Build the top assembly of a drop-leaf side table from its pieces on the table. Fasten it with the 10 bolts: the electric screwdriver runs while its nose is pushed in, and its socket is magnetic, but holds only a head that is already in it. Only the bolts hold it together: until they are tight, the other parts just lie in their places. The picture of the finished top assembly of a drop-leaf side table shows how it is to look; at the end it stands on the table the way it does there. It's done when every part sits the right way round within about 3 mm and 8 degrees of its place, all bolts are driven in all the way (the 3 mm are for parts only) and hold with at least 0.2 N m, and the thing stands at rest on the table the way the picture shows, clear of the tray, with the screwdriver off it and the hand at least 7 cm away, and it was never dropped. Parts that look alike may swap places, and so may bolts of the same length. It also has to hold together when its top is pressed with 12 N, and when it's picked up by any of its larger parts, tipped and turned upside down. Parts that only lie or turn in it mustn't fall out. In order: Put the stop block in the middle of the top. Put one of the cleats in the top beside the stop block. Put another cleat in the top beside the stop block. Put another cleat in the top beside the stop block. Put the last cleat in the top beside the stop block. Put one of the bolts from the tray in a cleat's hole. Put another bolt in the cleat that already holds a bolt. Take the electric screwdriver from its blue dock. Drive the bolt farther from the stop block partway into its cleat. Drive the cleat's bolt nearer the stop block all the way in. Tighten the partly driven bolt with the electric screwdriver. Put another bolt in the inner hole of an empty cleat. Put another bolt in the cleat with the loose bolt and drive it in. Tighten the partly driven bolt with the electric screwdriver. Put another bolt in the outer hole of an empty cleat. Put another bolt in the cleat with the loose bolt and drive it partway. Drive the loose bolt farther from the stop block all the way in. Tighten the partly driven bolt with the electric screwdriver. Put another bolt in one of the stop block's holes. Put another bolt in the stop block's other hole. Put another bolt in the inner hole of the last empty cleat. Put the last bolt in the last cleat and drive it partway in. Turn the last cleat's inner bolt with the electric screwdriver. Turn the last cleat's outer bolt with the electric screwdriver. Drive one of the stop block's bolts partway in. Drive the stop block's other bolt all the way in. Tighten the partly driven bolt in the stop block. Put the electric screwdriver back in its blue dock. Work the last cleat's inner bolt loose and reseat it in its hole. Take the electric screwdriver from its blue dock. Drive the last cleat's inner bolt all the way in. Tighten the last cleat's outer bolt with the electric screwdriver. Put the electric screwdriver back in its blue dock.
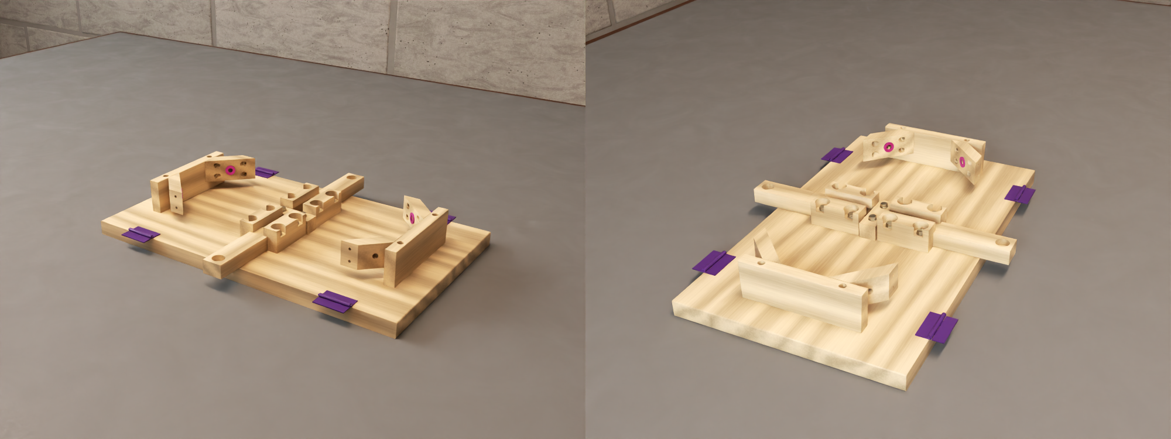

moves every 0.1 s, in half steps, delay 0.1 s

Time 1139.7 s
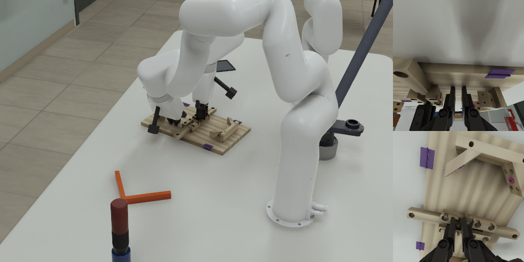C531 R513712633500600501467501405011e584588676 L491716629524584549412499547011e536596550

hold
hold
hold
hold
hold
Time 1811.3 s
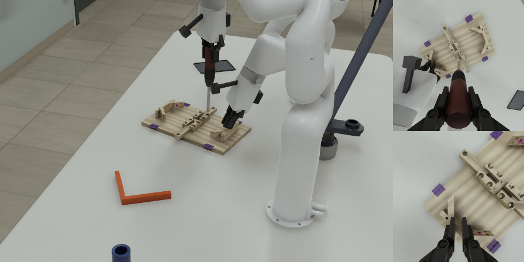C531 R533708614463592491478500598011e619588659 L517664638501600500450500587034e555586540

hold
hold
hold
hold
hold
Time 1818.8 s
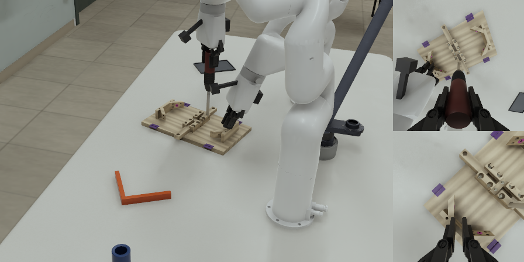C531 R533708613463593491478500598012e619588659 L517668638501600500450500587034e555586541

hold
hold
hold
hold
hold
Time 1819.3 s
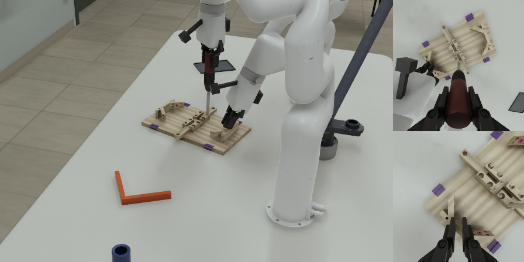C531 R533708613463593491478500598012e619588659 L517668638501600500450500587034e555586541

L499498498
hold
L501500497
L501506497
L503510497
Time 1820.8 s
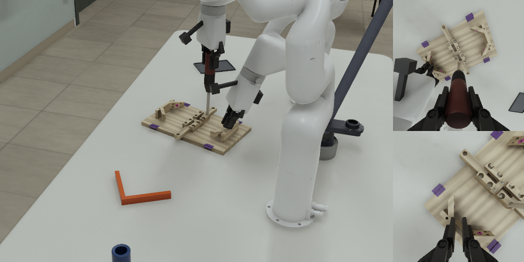C531 R533708613463593491478500598012e619588659 L518669638500600501450499587034e555586540

hold
hold
L501512496
hold
L503514497
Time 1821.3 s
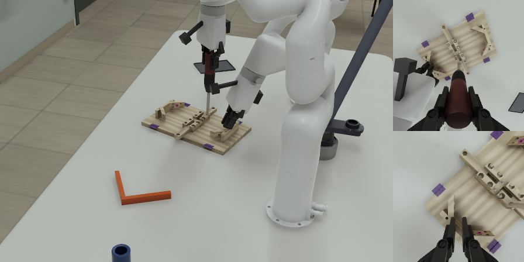C531 R533708613463593491478500598012e619588659 L518669638500600501450499587034e555586540

hold
hold
hold
hold
hold
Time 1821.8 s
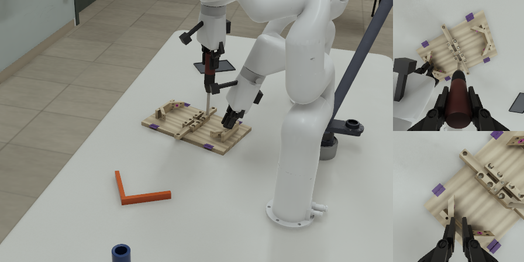C531 R533708613463593491478500598012e619588659 L518669638500600501450499587034e555586540

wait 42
L503510495
L503504495
L503500497
L504500499
L502500499
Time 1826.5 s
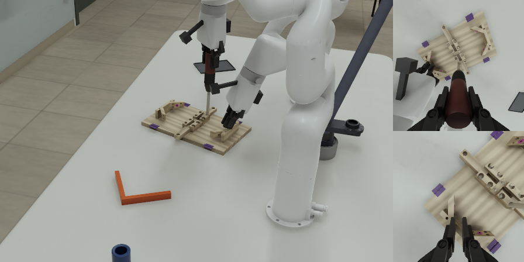C531 R533708613463593491478500598012e619588659 L518668638500600501450499587034e556586540

L502498499
L502496499
L502494499
L501492502
L501488502
L501484502
L500482500
L500476500
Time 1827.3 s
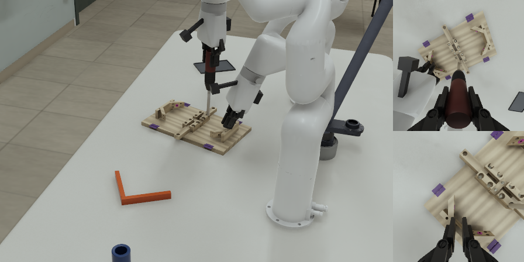C531 R533708613463593491478500598012e619588659 L518666638501600500451501587034e555586540

L499454503
L497440499
R502508506 L497440490
R502506506 L493450477
R501504504 L489460457
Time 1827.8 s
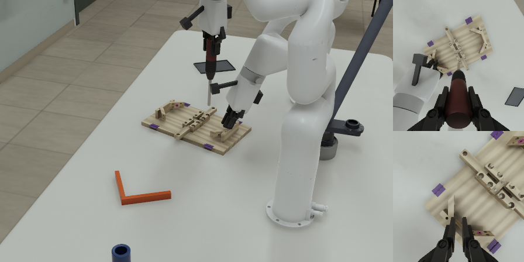C531 R533708613463593492478500598011e619588659 L517654636501600500451500587034e559585538

R501500502 L483468438
R501498502 L478470417
R499494503 L474470405
R498490501 L475470399
R500502500 L504504520
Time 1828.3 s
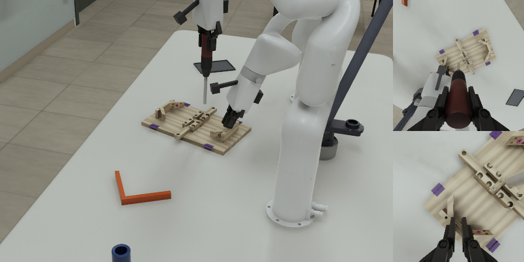C531 R533708614463593492479500598011e620588659 L513647618501600500451500587034e575583530

hold
hold
L489488499
R500500500
hold
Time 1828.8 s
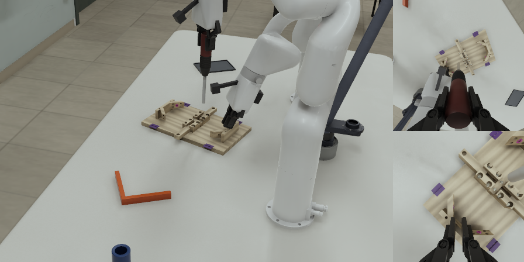C531 R533708614463593492479500598011e620588659 L514649623501600500451501587034e570583533

hold
hold
hold
hold
hold
L500498500
R500500500
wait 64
R500496500 L500496500
R500492500 L500494500
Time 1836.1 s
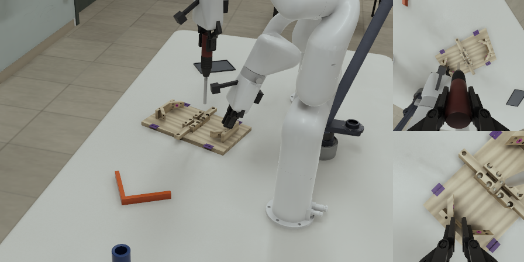C531 R533708614463593492479500598011e620588659 L514648623501600500450501587034e569583533

R500484500 L499490496
R500474500 L496488489
R508470504504500499500 L491486471
R518472511510502499500 L484482450
R535472518519504500500 L478476429
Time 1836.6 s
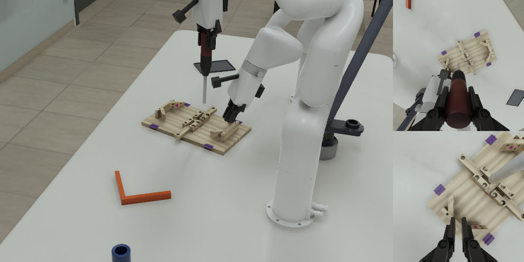C531 R535702615463593495479497598011e628589662 L512645617501600500451500587034e573583531

R551464528527506500500 L476472411
R565456540533506498500 L473470401
R574452554537508497500 L471470396
R577448564539508496500 L470470390
R572446570536508495500 L470470390500500500500
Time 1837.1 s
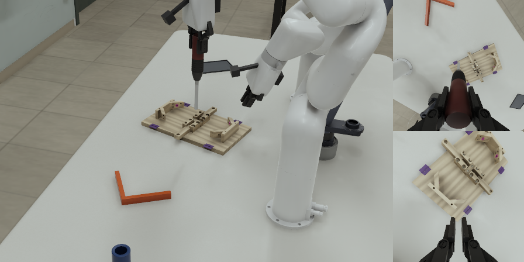C531 R551691626464591522484471594011e657601669 L505639592501600500451500587034e586585525

R564446576531508492500 L470472390
R555450581524508490500 L472478391
R547452588517506488500e542542546 L472482391
R538454593513506488500 L473486393
R531456599507504487500 L470486392
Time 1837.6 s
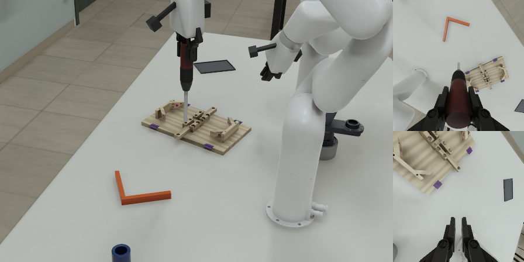C531 R565677647472588538485457589011e671614683 L497633563501600501451500587034e593587521

R522462602500504485500 L472488391
R514466605493504483500 L472488391
R506468605486504481500 L474488391
R496472606482502483500 L472490389
R487480607478502482500 L469494388
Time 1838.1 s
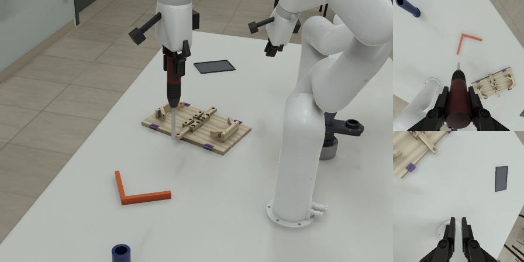C531 R568668676486596526480472594011e677625691 L489631532501600501451500587034e593587521

R484484603474502483500 L470498390
R480486596472502484500 L470496390
R480486584475500487500 L468498391
R482492569480502490500 L470500390
R485494551487502492500 L469504388
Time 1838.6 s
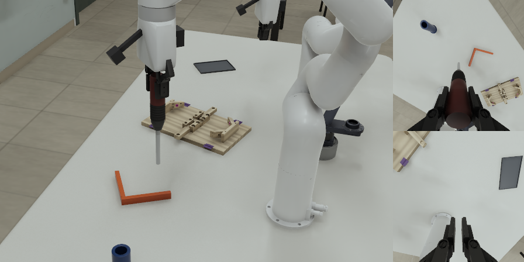C531 R564665695498600503478496598011e671614686 L482631506501600501451500587034e585585520

R491500530494502495500 L472506391
R495498516497500499500 L472510391
L473512393
L473512393500500500500
L473514393
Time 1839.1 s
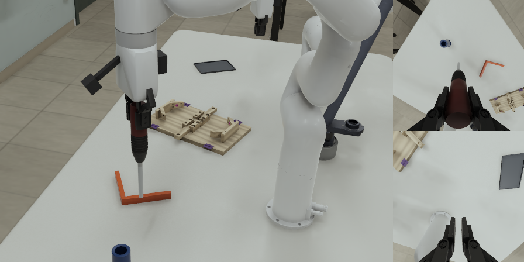C531 R562665699500600499479501598011e668610686 L474634478501600501451500587034e571583519

L475512399
L477512415
L483514440
L489518464
L492526482
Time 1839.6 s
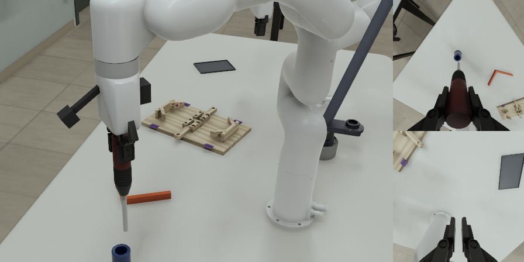C531 R563665699500600500479500598011e668611686 L469638458501600501451500587034e557584517

L496530493
L498528501
L501520502
hold
L500500500
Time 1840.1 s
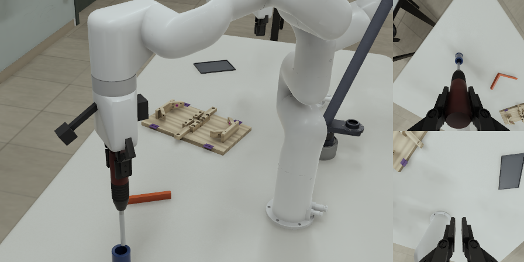C531 R563665699500600500479500598011e668611686 L468644458501600501451500587034e557584517

hold
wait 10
L500502500
L500510500
L501528502
L499544503
